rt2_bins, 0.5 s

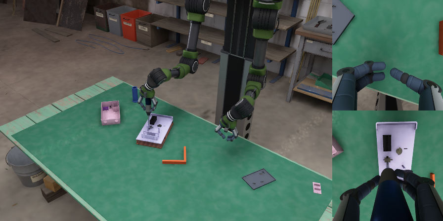R 537 -211 192, -1 0 -100, -50 87 0, 26, tips 0 -21 144, 12 23 146, -12 21 146. L 404 259 133, 0 -1 -100, 34 -94 1, 8, tips 0 13 130, 12 -12 131, -12 -12 131. Base. Camera 1633 965 1231, -61 -57 -55, -68 73 -1

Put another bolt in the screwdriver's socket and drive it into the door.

0 129 128 122 128 128 128 233 128 128 128 128 128 128 128 128 128 128 128 128 128 128 128 238 128 128 128 128 128 128 128 128 128 128 128 128
